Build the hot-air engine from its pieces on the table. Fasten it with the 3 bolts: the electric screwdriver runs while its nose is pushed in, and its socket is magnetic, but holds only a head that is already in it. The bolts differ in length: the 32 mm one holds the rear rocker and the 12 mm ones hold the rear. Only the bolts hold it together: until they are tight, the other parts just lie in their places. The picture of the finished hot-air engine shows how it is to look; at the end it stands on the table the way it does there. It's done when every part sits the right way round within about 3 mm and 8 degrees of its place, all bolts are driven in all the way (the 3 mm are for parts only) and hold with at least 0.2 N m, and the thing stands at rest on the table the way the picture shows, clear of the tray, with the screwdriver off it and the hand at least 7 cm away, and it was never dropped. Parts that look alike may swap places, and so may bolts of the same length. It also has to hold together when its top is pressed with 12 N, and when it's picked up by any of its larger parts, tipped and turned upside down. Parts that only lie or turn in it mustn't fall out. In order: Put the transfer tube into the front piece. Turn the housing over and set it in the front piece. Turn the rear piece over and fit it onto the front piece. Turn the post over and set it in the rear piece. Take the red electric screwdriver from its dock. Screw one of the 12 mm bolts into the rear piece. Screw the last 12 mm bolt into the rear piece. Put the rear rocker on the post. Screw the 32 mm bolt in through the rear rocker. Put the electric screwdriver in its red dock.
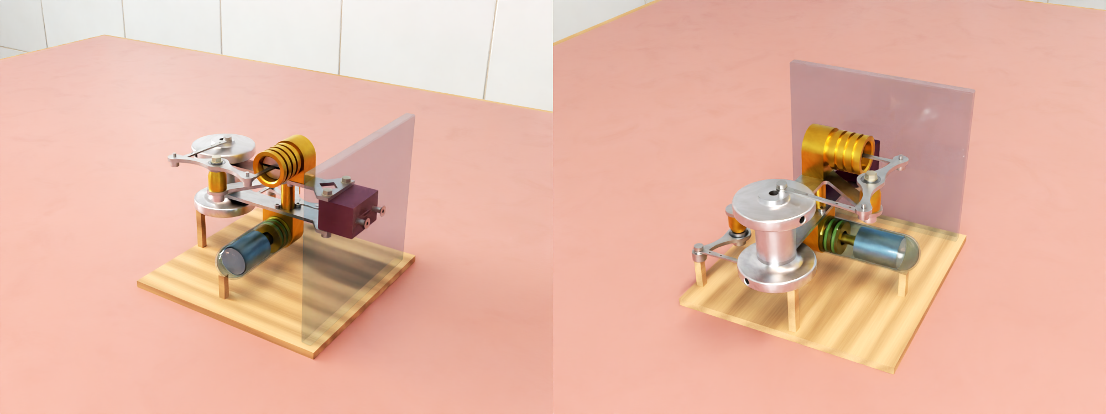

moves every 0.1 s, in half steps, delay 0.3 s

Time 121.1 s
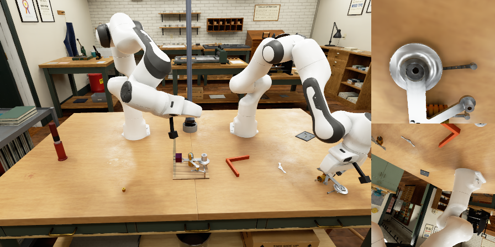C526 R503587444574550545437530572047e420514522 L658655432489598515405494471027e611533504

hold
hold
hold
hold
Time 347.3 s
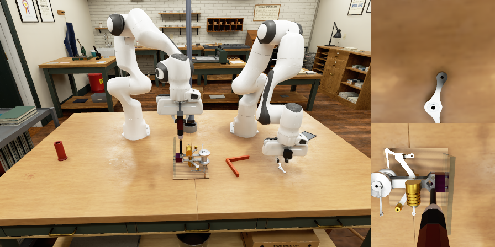C526 R489606469499600500400499497029e422506555 L613660465500600500600500494034e609515526

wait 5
R500506500
R500498500
R500490500
R500482502
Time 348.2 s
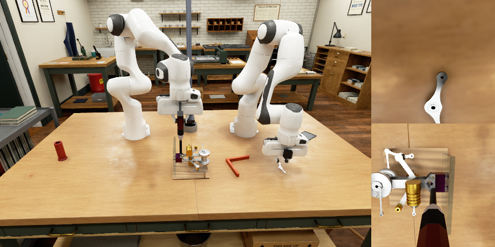C526 R489606469499600500400499498029e422506555 L613660465500600500600500494034e609515526

R500476502
R500468500
R500474498
R500484500
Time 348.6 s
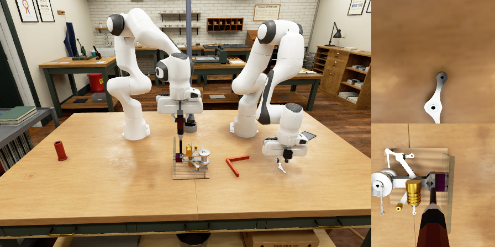C526 R489604469499600500400499498029e422506557 L613660465500600500600500494034e609515526

hold
hold
hold
Re493500495
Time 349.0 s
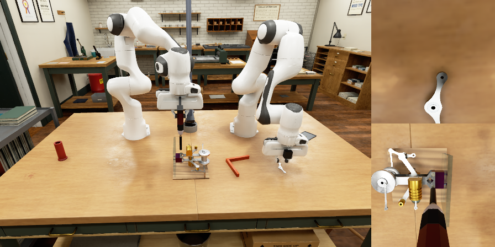C526 R489600469499600500400499498029e421506558 L613660465500600500600500494034e609515526

hold
hold
hold
hold
hold
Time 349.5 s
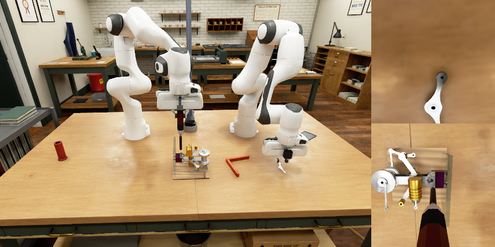C526 R489600469499600500400499498029e420506558 L613660465500600500600500494034e609515526

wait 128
L500502500
L500516500
L500530500
L500534502
L500528500
L500524500
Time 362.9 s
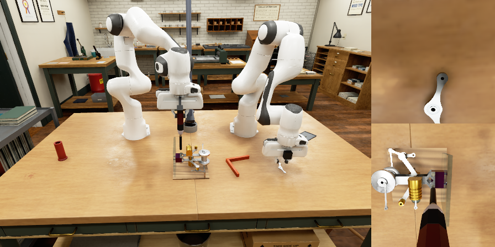C526 R489600469499600500400499498029e420506558 L613663465500600500600500494034e610517523

L500522502
L500516500
L500510500500500500495
hold
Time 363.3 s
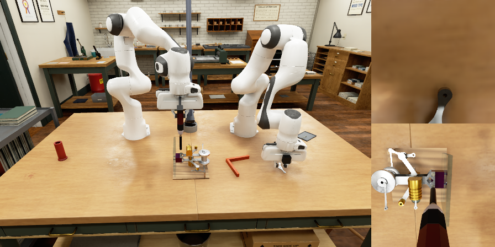C526 R489600469499600500400499498029e420506558 L613669466500600500600500494034e611521518

hold
hold
L500500500500500500495
hold
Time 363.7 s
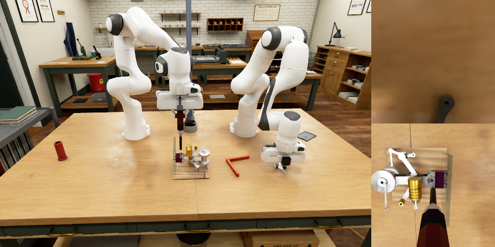C526 R489600469499600500400499498029e420506558 L613670465500600500600500494029e611522517

L500500500500500500495
hold
L500500500500500500495
hold
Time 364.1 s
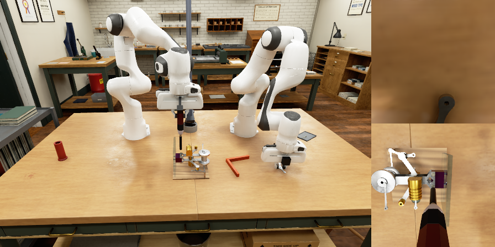C526 R489600469499600500400499498029e420506558 L613670465500600500600500494019e611522517

L500500500500500500495
hold
L500500500500500500504
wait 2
Le537504511
hold
L504500502500500502500
hold
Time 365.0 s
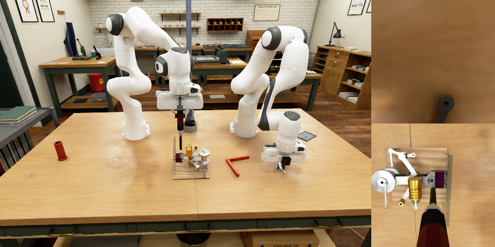C526 R489600469499600500400499498029e420506558 L612670465500600500600500494018e613522517

L502500500
hold
hold
hold
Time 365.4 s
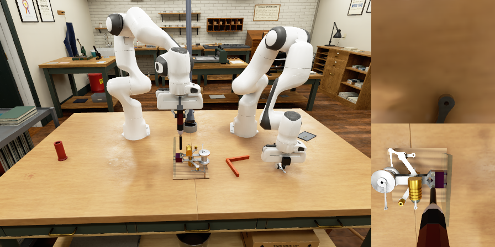C526 R488600469499600500400499498029e420506558 L613670466500600500600500494018e616522518

R500492500 L500492500500500500490
R500476500 L500476500
R498454498 L496456496500498500500
R496436496 L485442493500492500500
R483436489 L469442485500484500500
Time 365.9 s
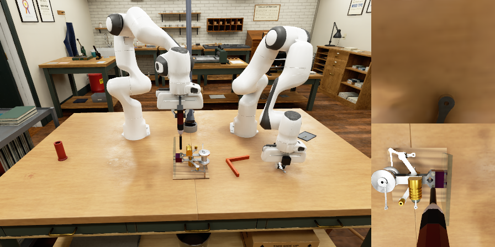C526 R489598469499600500400499498029e420506558 L613668465500600500600500494017e616521520

R454452474 L445456473502472500500
R426472458 L427472466502466500500
R413482451 L417476465500464500500
R415486451 L413478470498462500500
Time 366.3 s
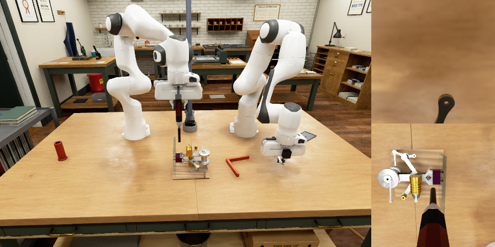C526 R482586465499600500400499498029e418505562 L604657461500600501600500510017e610515528

R417486451 L410480476500464500500
R417486451 L410482484500464500500
R415484449 L411482490500462500500
R417484449 L409480498500462500500
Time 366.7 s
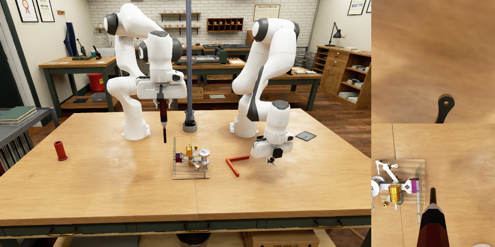C526 R465583455499600500400499498029e416505562 L586652456500600501593500537017e602514527

R419484451 L406478506500464502500
R428486458 L407476510498464502500
R441486463 L407478514498462500500
R455490472 L405480518500462500500
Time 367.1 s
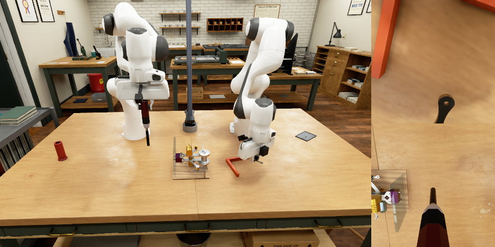C526 R450580446499600500400499498029e415505559 L570649456500600501581500558017e594512528

R468494481 L407480520500462500500
R479498488 L410480524500462502500
L410480530500464502500
R498498498 L411480534500464502500
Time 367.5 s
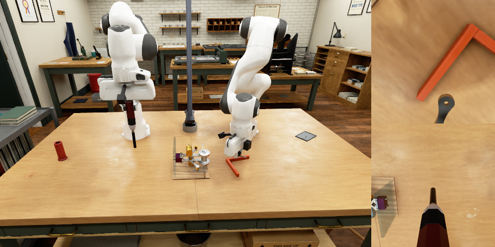C526 R439579440499600500400499498029e414505556 L550644459500600500561500579017e588511532

L415476536500462500500
L415476538500462500500
L415476540500462500500
L419478541500464502500
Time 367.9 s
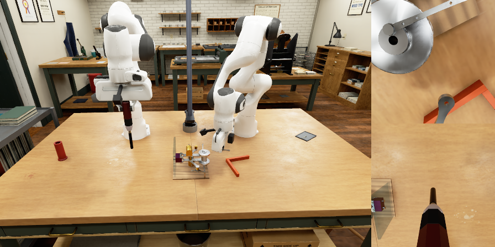C526 R438579440499600500400499498029e414505555 L532640466500600500537500593017e582510535

L423480539500466502500
L433486536500470502500
L446500531502476500500
L464512519500484500500
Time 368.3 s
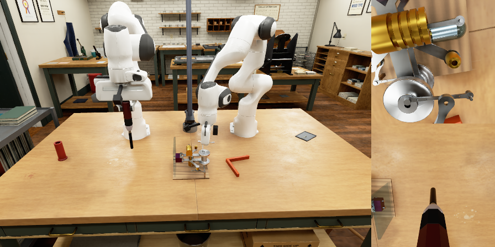C526 R438579440499600500400499498029e414505555 L515635474500600499510501599017e579509539

L483522508500492500500
L494524503
L500514500
hold
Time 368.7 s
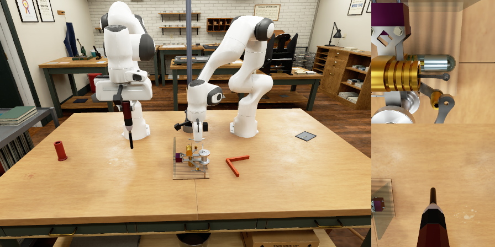C526 R438579440499600500400499498029e414505555 L507637479500600499497501600017e577511536

hold
hold
hold
hold
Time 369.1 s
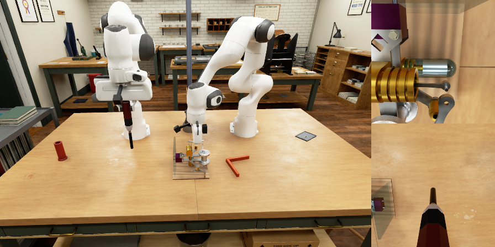C526 R438579440499600500400499498029e414505555 L507638479500600499497501600017e577511534

hold
hold
hold
L500500500500498500500
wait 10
L500504502502500500500
L500512504
L502516504504498500500
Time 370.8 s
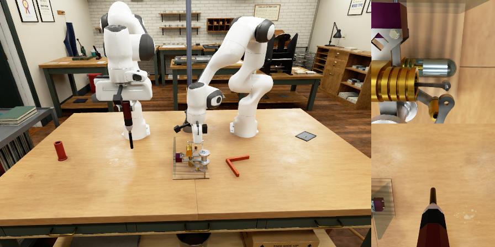C526 R438579440499600500400499498029e414505555 L507638479500600499497501600017e577511534

L502514502
L500508500
hold
hold
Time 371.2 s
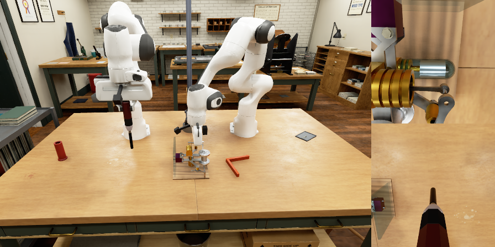C526 R438579440499600500400499498029e414505555 L508641479500600501496499600017e576512532

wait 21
L500502500
L500504500
L500506500
L500506500
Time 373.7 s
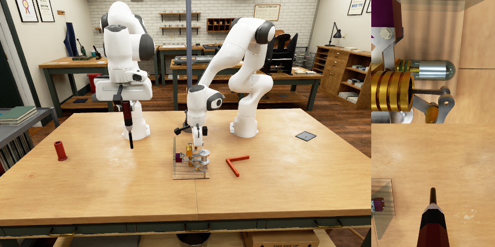C526 R438579440499600500400499498029e414505555 L507642480500600501496499600017e576513531

hold
hold
hold
hold
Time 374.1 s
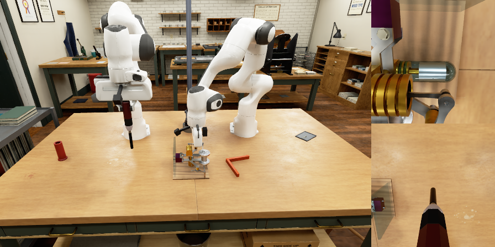C526 R438579440499600500400499498029e414505555 L507643480500600501496499600017e576513530

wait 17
L500502500
L500504500
L500504500
L500504500
L500504500
hold
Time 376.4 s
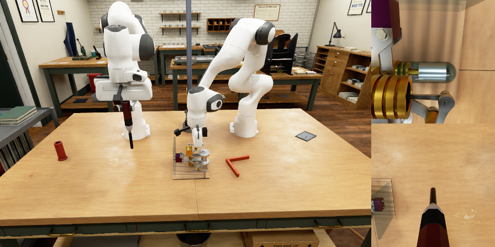C526 R438579440499600500400499498029e414505555 L507643480500600501496499600017e576513530

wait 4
L500502500500500500515
L500502500500500500511
hold
L500500500
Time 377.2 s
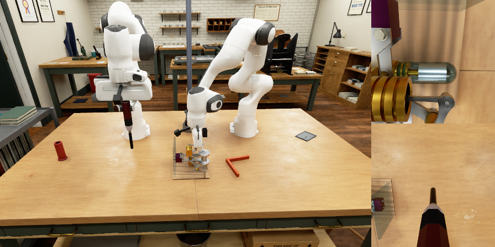C526 R438579440499600500400499498029e414505555 L507644480500600501496499600020e576514529

hold
hold
hold
hold
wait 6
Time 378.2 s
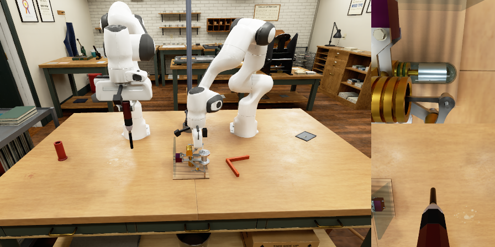C526 R438579440499600500400499498029e414505555 L507644480500600501496499600028e576514529

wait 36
R504498502 L500498500
R520500504502504498500 L500484500
R541502510502510496500 L504468498500500500481
R568504516501516494500 L511462487
R588504522501522490500 L522470474500498500500
R603506525501524488500 L540486450500496500500
R607508527503524488500 L552500429500496500500
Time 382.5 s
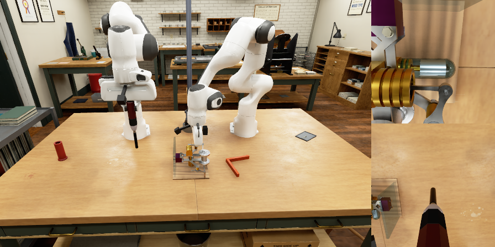C526 R449579442503600501400503507029e415505555 L509638478500600501496499600014e577511534

R609508527503524488500 L563508414500496500500
R609506527503526488500 L565508412500496500500
R609504525503526488500 L567508416500496500500
R607508525505524488500 L569510420498496500500
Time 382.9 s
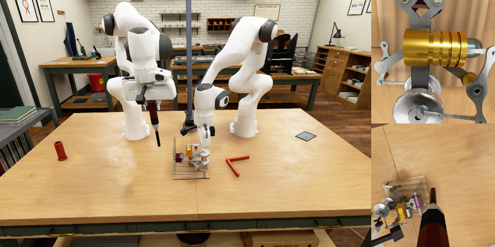C526 R471581447511599501404511526029e417505555 L520638463500600501493499600009e580512531

R607508525505524488500 L576510425498494500500
R607510527507526487500 L580508429
R607510527507526487500 L587506434500496498500
R605510527507524487500 L589508440500496498500
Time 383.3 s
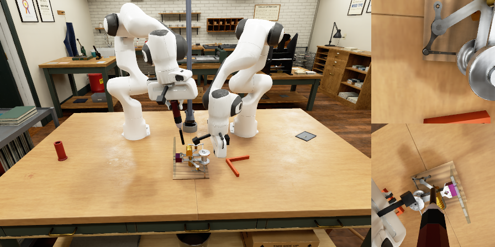C526 R493583452520598501412517544029e420506552 L535640447500600501490499599009e584515523

R605508527507522487500 L594506446498494500500
R601506525507522487500 L596506451498494500500
R586504523505520490500 L597504457498494500500
R570502516503516492500 L599508461
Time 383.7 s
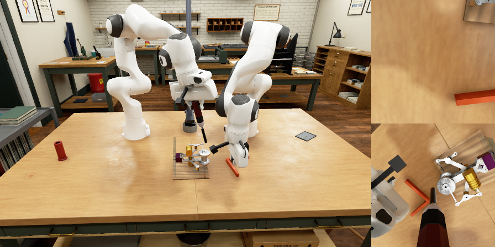C526 R515585458528596503423521560029e424507546 L554641434500600501487499599009e590517519

R549500512503510494500 L600506467500496500500
R533500505502508496500 L602506471500496500500
R514498501 L605506479500494498500
R504500502 L609508484
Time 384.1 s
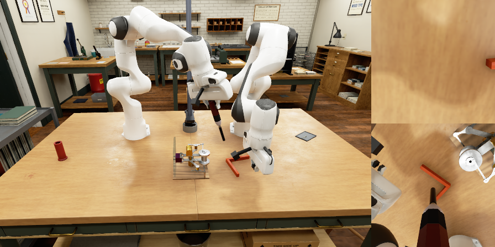C526 R528586461533595502430522568029e428509541 L574642427499600501484499599009e596519516

L610506490498496500500
L610506494498496500500
L609506502500494500500
L607506509
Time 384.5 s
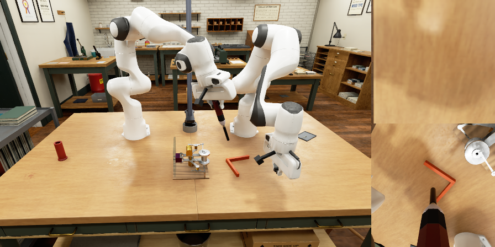C526 R529586462533594502431523569029e429509541 L596644424500600501481499598009e603520516

L608506513500496500500
L606506515500494500500
L602506519
L605508525500496498500
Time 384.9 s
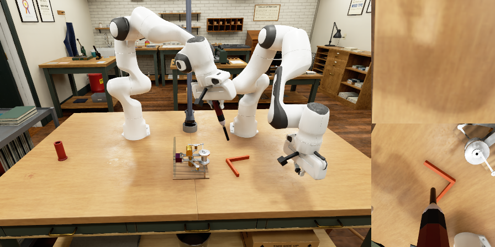C526 R529586462533594501431523569029e429509541 L619645425499600501479499598009e610521516

L601510533500494498500
L598510540
L596506544500496500500
L595504548498496500500
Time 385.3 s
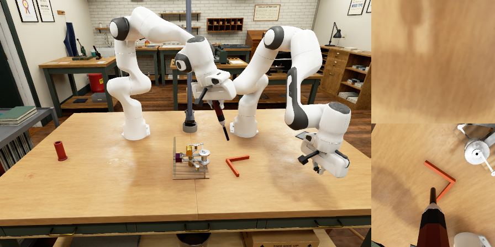C526 R529586462533594502431523569029e429509541 L637646430500600501476499597009e616522518

L593504554498494500500
L592506560500494500500
L586506569
L579506573500496500500
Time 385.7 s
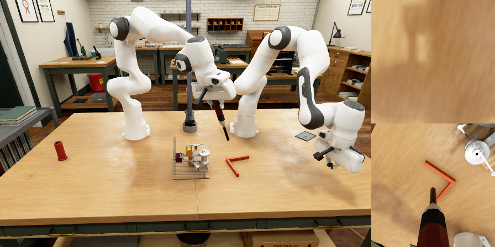C526 R529586462533594502431523569029e429509541 L657648440499600500473500596009e622522522

R500498500500500498500 L575506580500494498500
L569508582
L564506587500496500500
L558506589500494500500
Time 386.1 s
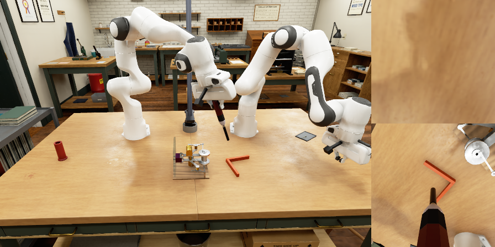C526 R529586462533594502431523569029e429509541 L674649454500600500470500595009e626521528

L553508596
L545508598502496500500
L539506601500494500500
L533508600500494500500
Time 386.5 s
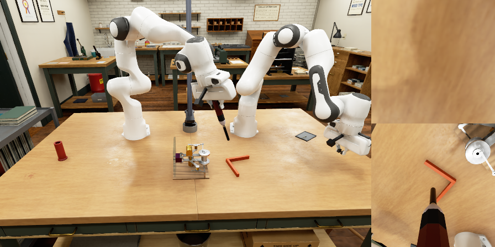C526 R529586461534594501432524569029e429509541 L688651476500600500467500594009e629519534

L521510603
L509508604502496500500
L497508607500494500500
L485510608500494500500
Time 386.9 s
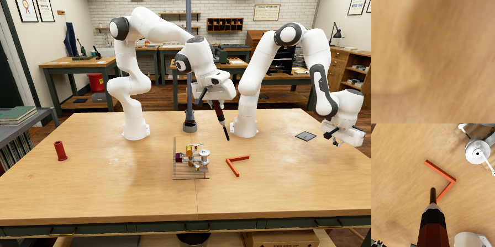C526 R529586462534594502432523569029e429509541 L694652497500600500464500593009e630518541

L473510605502496500500
L467508599502496500500
L464506597502494500500
L466502593
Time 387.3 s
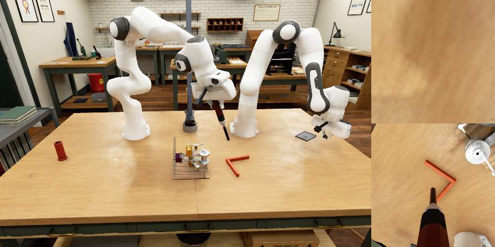C526 R529586461534594502432523569029e429509541 L690654518500600500461500592009e627514548

L469502577500496502500
L473504563
L480504544
L487504529502498500500
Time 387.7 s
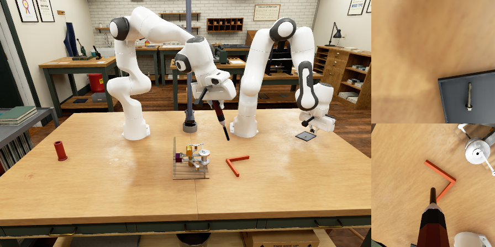C526 R529586461534594502432523569029e429509541 L683655536500600499458501591009e623511554

L493502515
hold
hold
hold
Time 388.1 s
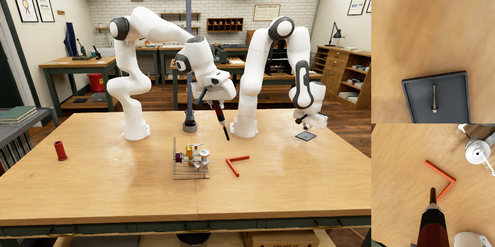C526 R529586462534594501432524569029e429509541 L681656542500600500457500590009e621511556

hold
hold
L500500500
hold
hold
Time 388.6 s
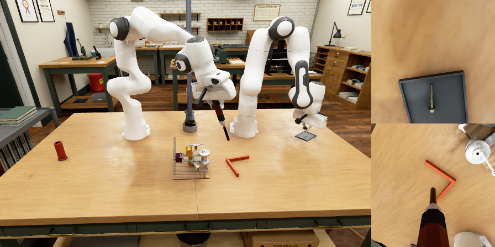C526 R529586461534594501432524569029e429509541 L681656542500600500457500590009e621511556

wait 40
L502508500
L502522500
L502534500500498500500
L500538500
L500536500
L502534500
L502530500
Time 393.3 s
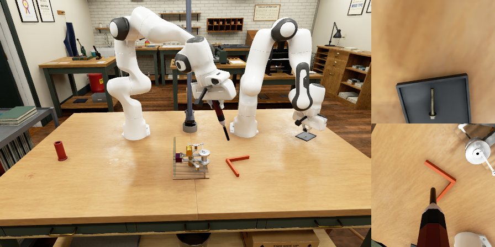C526 R529586462534594501432524569029e429509541 L681661542500600500456500590009e628514555

L500526500
L500518500
L500512500500500500497
hold
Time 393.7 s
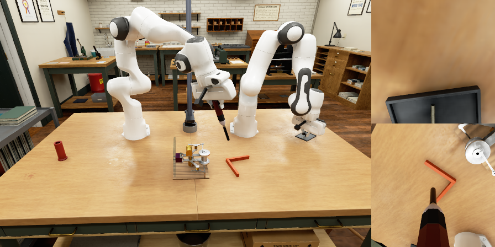C526 R529586462534594501432524569029e429509541 L681668542500600500457500590009e635518553

hold
L500500500500498500497
hold
L500500500500500500500
